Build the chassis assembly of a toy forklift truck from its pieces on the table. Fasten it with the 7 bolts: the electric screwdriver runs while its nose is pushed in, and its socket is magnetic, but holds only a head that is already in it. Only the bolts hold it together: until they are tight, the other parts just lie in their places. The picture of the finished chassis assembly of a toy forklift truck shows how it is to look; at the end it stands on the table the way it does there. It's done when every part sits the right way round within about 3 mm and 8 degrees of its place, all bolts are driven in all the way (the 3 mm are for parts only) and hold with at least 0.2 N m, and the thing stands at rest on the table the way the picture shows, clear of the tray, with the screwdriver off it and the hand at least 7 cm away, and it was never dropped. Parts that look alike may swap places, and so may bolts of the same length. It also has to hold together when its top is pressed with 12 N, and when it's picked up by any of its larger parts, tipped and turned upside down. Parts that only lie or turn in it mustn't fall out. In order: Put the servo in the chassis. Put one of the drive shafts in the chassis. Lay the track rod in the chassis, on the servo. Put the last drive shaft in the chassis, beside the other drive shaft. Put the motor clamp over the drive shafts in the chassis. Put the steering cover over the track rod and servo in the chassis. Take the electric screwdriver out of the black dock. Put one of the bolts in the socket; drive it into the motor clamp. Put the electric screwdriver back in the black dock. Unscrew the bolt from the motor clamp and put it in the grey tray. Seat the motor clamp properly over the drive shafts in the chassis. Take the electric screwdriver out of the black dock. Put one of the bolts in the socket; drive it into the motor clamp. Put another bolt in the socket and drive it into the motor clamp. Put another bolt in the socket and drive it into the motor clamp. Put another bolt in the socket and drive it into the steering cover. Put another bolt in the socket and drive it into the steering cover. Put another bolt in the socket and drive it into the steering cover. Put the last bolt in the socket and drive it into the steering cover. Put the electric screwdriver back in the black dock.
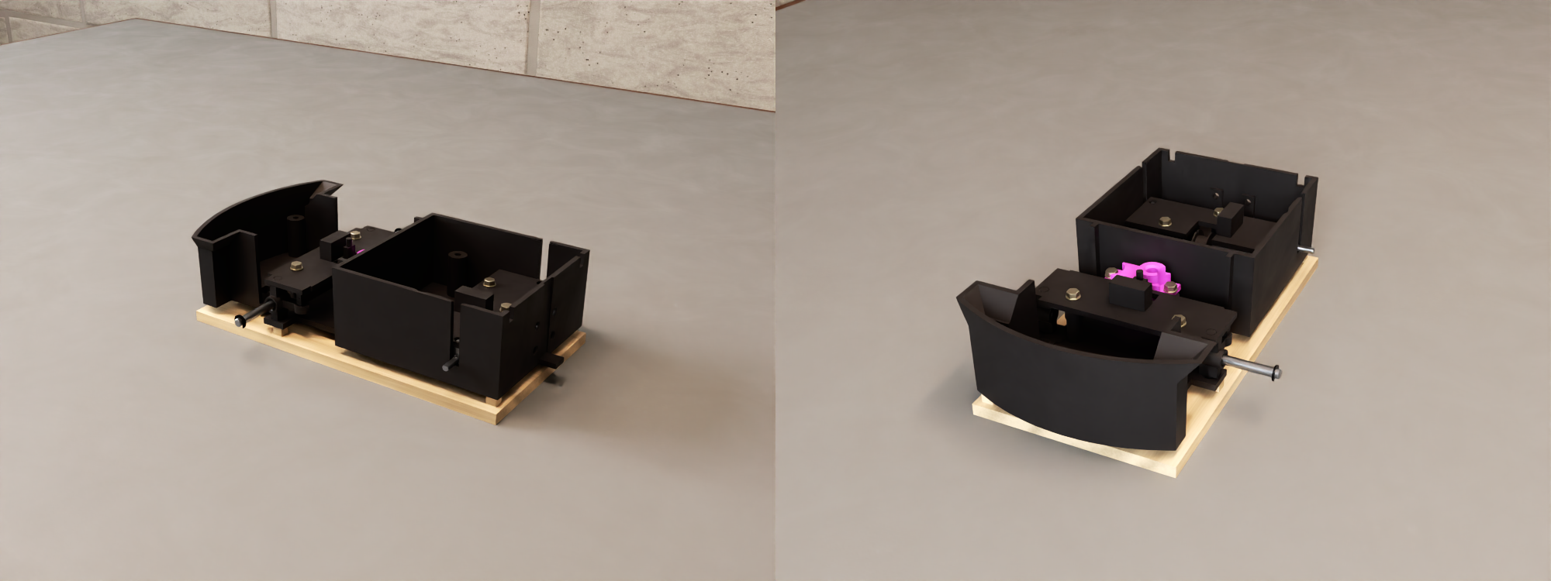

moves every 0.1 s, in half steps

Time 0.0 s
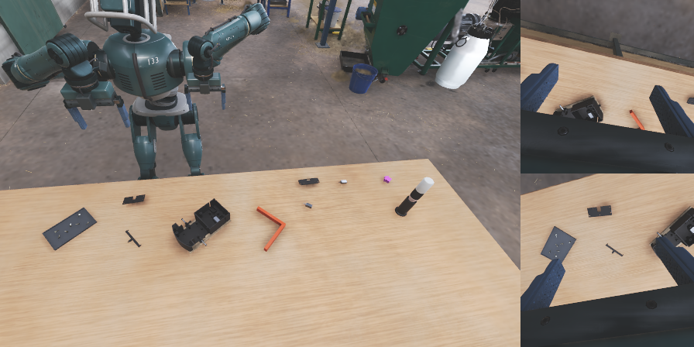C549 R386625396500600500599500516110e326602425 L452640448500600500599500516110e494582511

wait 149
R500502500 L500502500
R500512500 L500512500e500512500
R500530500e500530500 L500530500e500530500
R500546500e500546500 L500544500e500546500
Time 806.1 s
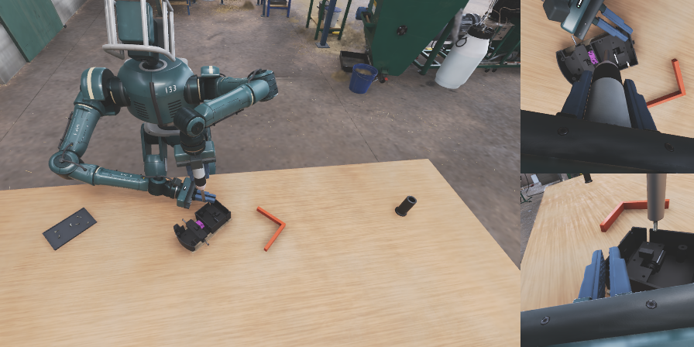C549 R463701387598520491491500400007e337669394 L456656377500600500597500523037e502606435

L525526514500524500500e525512514
L510540506
R497508499 L503546501
L502546499
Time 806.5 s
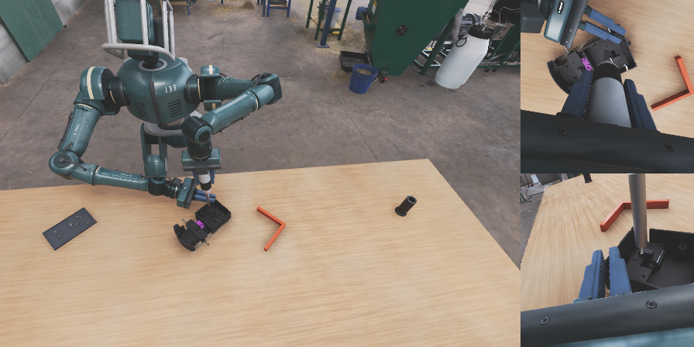C549 R463701387598520491491500400007e337669394 L458665378500600500599500516037e507610436

L500542500
L497534499
L497520499
hold
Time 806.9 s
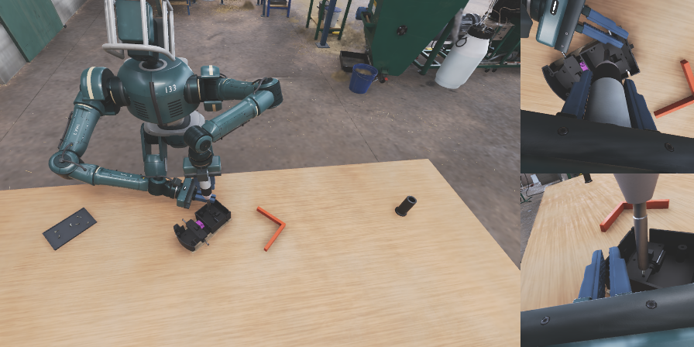C549 R463701387598520491491500400007e337669394 L458672378500600500599500516037e507613435

L500498500
hold
hold
hold
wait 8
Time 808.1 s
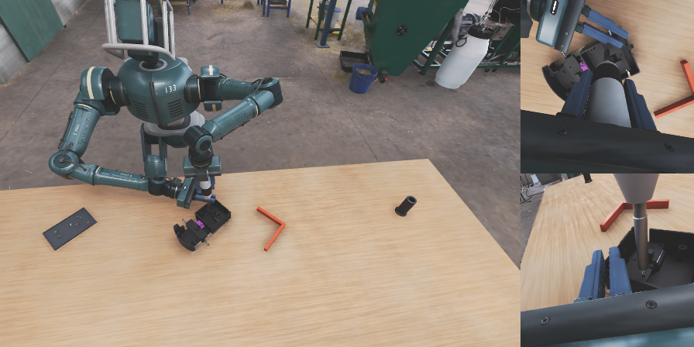C549 R463701387598520491491500400007e337669394 L458672378500600500599500516037e507613435

hold
hold
hold
hold
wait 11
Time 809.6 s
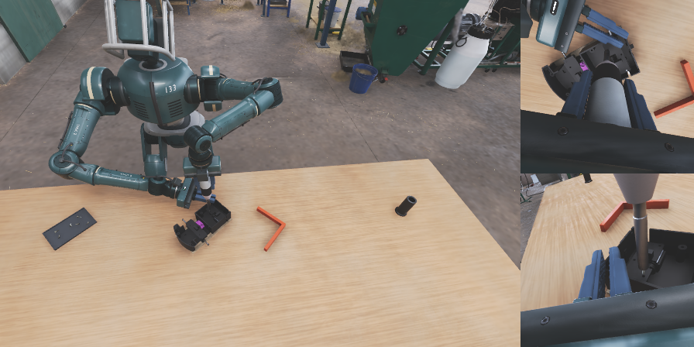C549 R463701387598520491491500400007e337669394 L458672378500600500599500516037e507613435

hold
hold
hold
hold
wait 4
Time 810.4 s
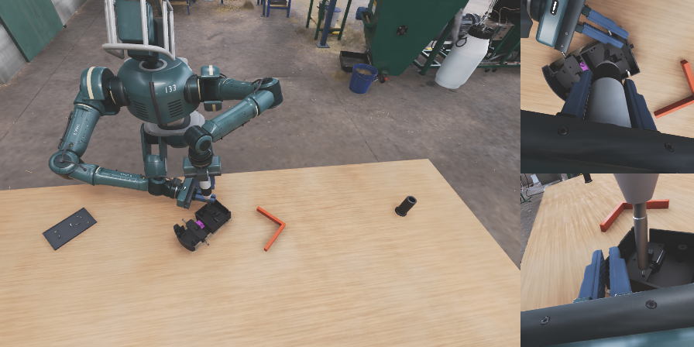C549 R463701387598520491491500400007e337669394 L458672378500600500599500516037e507613435

hold
hold
hold
hold
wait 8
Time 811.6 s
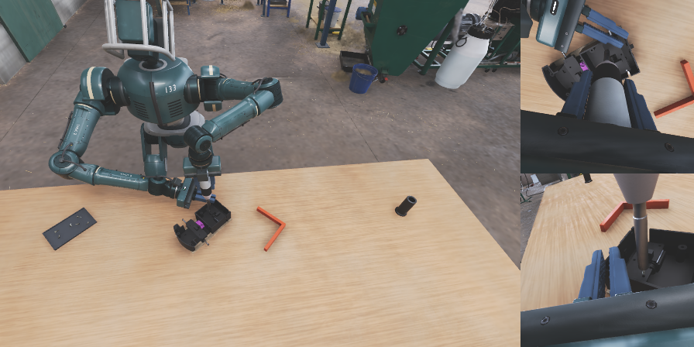C549 R463701387598520491491500400007e337669394 L458672378500600500599500516037e507613435

hold
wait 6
L500502500
L502506499
L503508501
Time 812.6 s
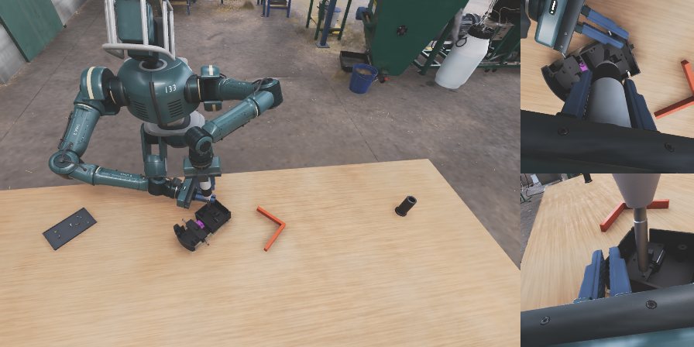C549 R463701387598520491491500400007e337669394 L458673378500600500599500516037e508613435

L503506501
L500506500
L500504500
L500504500e497496499
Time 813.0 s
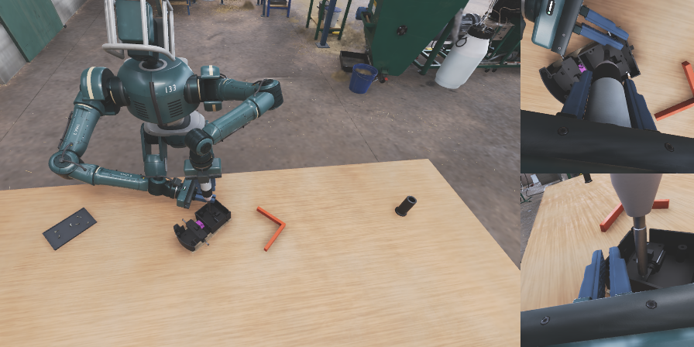C549 R463701387598520491491500400007e337669394 L458675378500600500599500516037e508614435

L500504500
L500502500
hold
hold
hold
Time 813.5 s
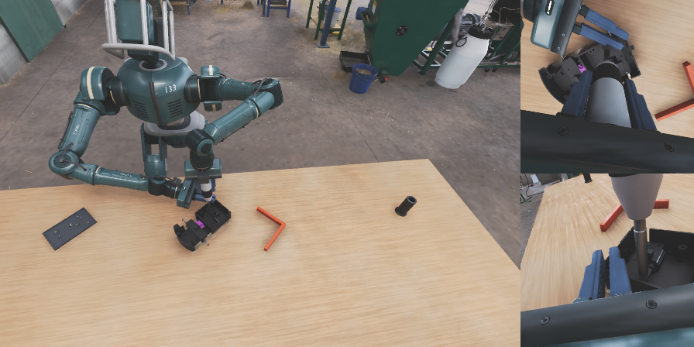C549 R463701387598520491491500400007e337669394 L458675378500600500599500516037e508613435

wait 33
L500502500
L500506500
hold
L502506499
L502506499
L500508500
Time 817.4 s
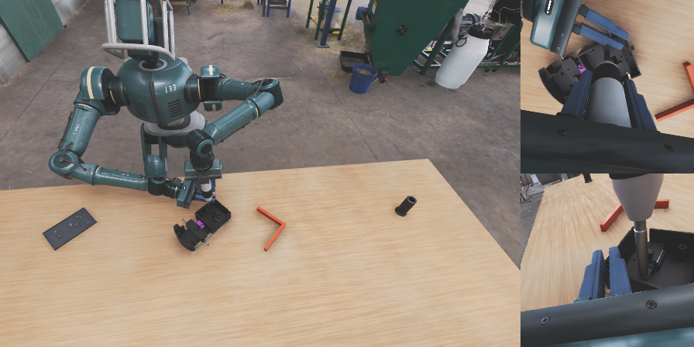C549 R463701387598520491491500400007e337669394 L458675378500600500599500516037e508614435

hold
hold
hold
hold
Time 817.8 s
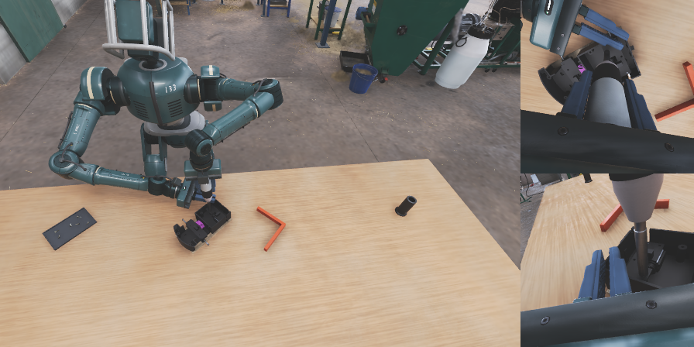C549 R463701387598520491491500400007e337669394 L458676378500600500599500516037e508614435

L502508499
hold
hold
hold
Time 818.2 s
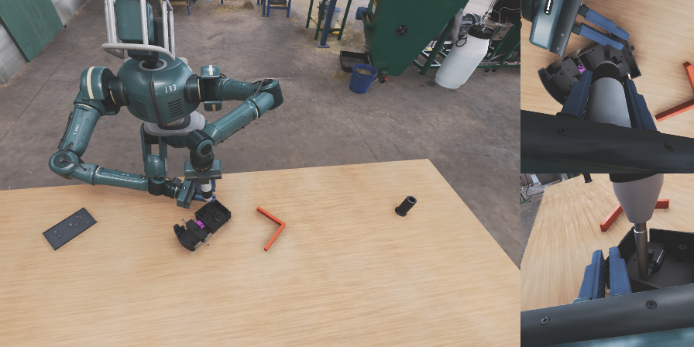C549 R463701387598520491491500400007e337669394 L458676378500600500599500516037e508614435

hold
hold
hold
hold
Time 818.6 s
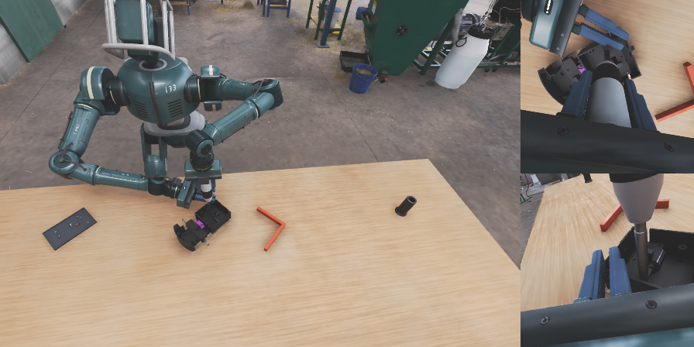C549 R463701387598520491491500400007e337669394 L458676378500600500599500516037e508614435

hold
hold
hold
hold
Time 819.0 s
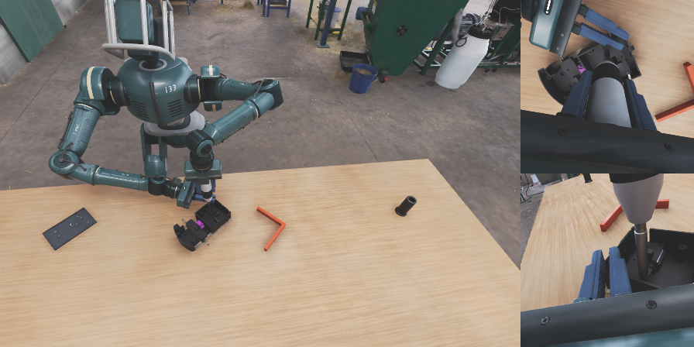C549 R463701387598520491491500400007e337669394 L458676378500600500599500516037e508614435

Le520598483
L500506500
L504508500
hold
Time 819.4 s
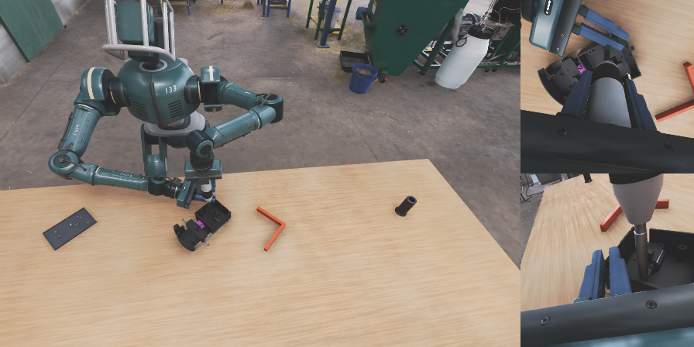C549 R463701387598520491491500400007e337669394 L458676378500600499599500516037e510626433

hold
hold
hold
L500508500
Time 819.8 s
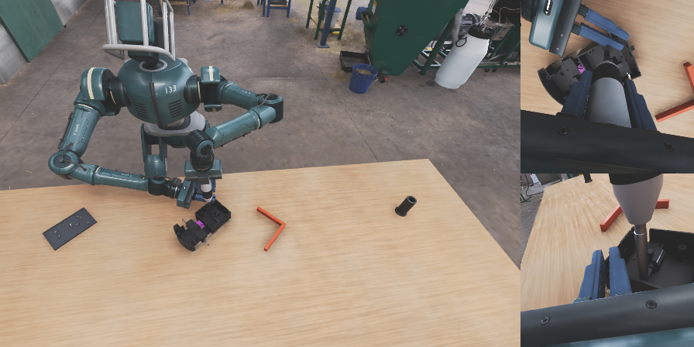C549 R463701387598520491491500400007e337669394 L458676378500600499599500516037e511626433

hold
hold
hold
L500508500
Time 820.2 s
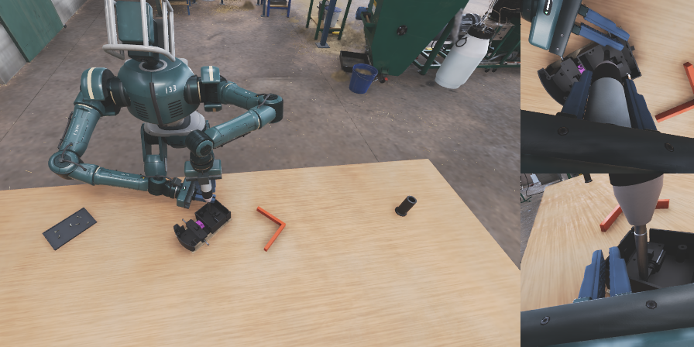C549 R463701387598520491491500400007e337669394 L458676378500600499599500516037e511626433

hold
hold
hold
hold
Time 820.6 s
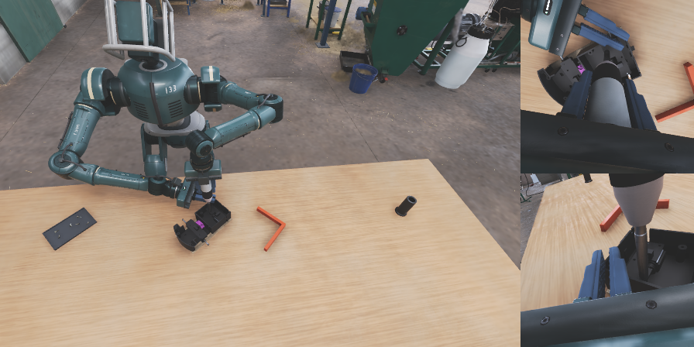C549 R463701387598520491491500400007e337669394 L458676378500600499599500516037e510626433

L502508499
hold
hold
L500508500
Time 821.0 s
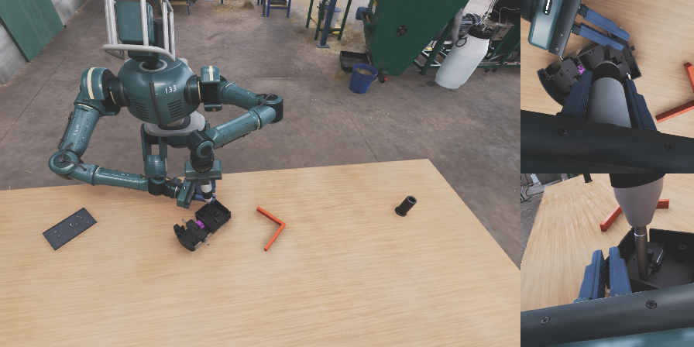C549 R463701387598520491491500400007e337669394 L458677378500600500599500516037e511626433

hold
hold
hold
hold
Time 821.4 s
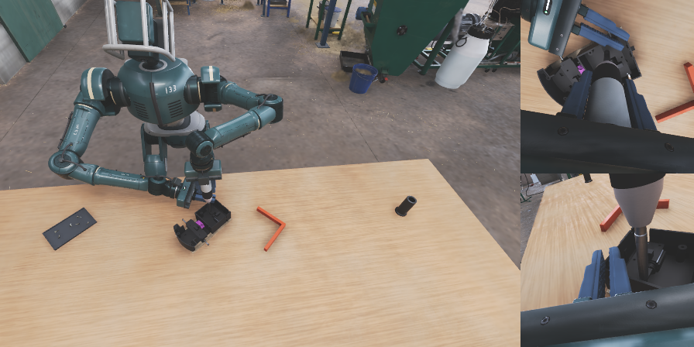C549 R463701387598520491491500400007e337669394 L458677378500600500599500516037e510626433

hold
hold
hold
hold
